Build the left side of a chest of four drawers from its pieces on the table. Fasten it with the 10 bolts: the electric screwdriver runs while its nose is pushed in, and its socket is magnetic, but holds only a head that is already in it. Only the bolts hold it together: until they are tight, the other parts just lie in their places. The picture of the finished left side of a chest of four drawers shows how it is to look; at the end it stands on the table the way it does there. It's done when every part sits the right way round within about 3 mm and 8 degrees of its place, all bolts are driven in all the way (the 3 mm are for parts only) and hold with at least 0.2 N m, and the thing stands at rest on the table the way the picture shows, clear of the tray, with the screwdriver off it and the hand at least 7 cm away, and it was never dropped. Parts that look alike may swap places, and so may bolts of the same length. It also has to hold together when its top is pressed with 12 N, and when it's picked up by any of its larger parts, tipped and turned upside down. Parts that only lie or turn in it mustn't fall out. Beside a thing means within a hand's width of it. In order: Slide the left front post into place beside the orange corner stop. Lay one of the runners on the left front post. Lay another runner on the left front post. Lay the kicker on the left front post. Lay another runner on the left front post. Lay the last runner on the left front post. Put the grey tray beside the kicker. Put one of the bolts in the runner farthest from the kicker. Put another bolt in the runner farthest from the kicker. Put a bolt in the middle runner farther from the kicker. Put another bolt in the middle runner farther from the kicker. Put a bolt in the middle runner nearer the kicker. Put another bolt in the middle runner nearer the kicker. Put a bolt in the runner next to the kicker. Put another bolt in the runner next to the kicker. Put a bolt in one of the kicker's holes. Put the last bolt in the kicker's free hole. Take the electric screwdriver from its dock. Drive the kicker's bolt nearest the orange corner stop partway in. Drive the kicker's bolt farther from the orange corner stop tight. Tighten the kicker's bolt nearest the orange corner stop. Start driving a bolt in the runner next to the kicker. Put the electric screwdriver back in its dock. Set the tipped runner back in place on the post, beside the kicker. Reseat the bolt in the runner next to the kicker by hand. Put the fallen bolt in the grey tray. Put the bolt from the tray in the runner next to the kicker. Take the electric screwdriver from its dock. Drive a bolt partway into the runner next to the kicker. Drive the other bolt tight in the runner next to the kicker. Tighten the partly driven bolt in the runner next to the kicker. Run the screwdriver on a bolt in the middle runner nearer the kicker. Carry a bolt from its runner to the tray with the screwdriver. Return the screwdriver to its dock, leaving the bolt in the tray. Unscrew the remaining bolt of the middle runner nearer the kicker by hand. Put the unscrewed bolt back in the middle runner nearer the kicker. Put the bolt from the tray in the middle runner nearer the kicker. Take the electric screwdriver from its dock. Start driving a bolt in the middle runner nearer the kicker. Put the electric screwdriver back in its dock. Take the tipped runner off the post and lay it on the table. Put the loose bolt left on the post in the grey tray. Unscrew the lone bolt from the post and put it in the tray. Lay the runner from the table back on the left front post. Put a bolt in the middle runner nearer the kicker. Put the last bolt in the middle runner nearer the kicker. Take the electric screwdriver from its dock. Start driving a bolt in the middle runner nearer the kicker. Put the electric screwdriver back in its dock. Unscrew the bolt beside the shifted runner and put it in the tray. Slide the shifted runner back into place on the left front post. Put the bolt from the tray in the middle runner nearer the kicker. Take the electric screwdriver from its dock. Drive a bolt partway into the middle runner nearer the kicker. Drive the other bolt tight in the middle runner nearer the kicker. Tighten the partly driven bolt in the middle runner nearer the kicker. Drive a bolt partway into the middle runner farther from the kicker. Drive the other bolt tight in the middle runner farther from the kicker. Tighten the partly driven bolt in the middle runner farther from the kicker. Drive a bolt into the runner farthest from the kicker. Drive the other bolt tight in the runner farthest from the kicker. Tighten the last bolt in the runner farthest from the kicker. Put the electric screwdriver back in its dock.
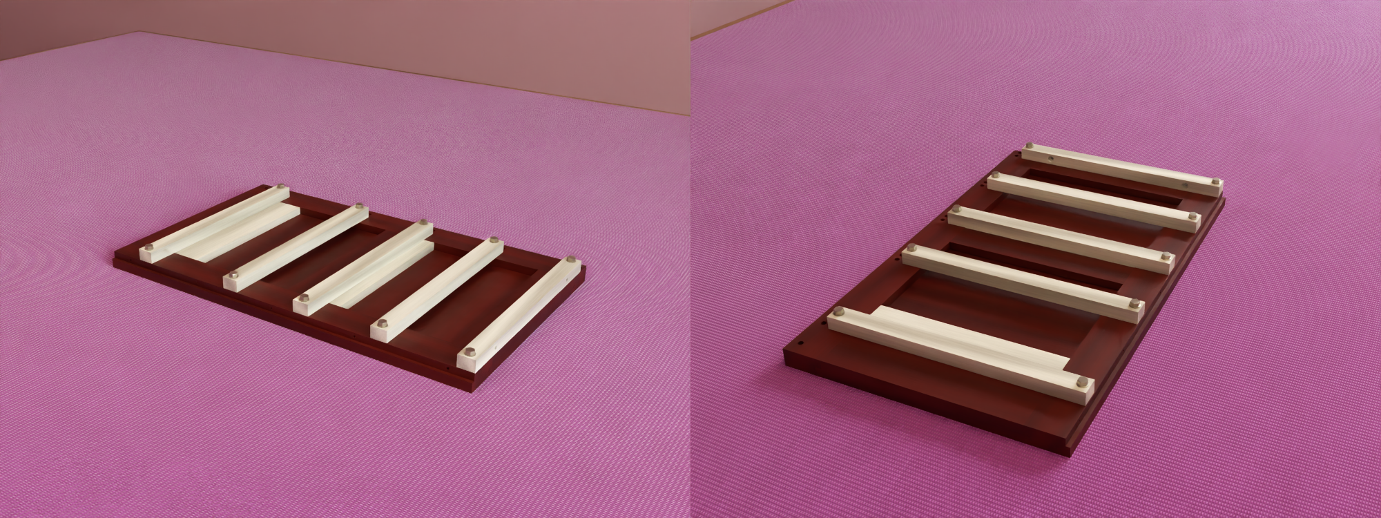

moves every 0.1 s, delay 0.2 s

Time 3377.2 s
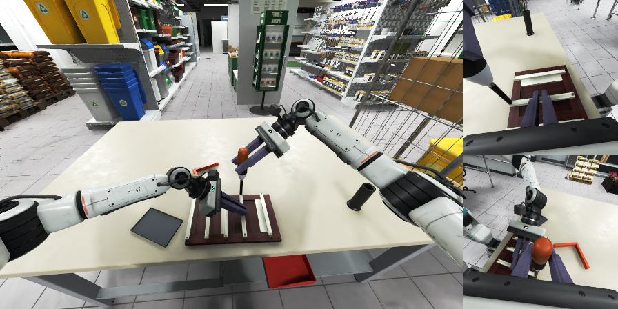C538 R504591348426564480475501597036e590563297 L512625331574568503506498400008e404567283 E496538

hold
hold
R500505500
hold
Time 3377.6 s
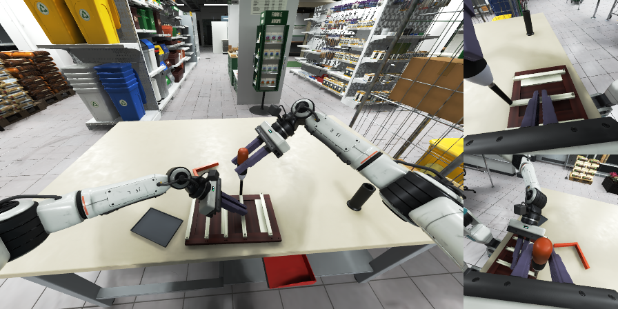C538 R504591348426564480475501597036e590563297 L512625331574568503505498400008e404567283 E496538

hold
hold
hold
hold
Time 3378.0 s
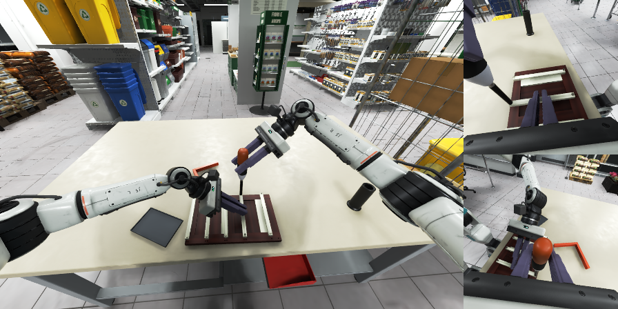C538 R504591348426564480475501597036e590563297 L512625331574568503505498400008e404567283 E496538

hold
hold
R501505501
hold
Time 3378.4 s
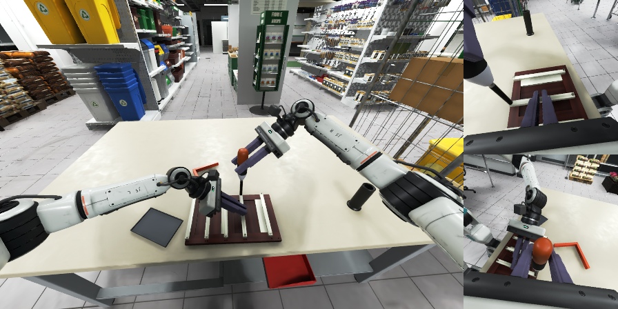C538 R504591348426564480475501597036e590563297 L512625331574568503505498400008e404567283 E496538

hold
hold
R500505500
hold
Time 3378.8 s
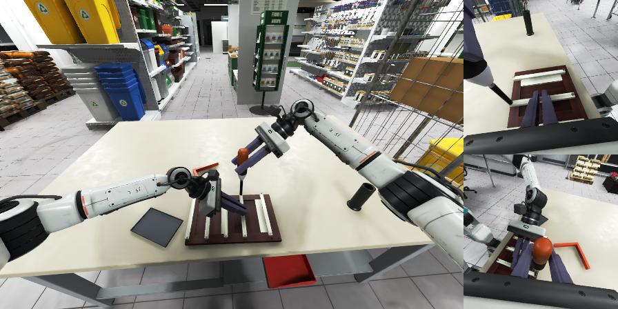C538 R504591348426564480475501597036e589563297 L512625331574568503505498400008e404567283 E496538

hold
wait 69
R500502500 L500502500
R500500500 L500503500
R500498500
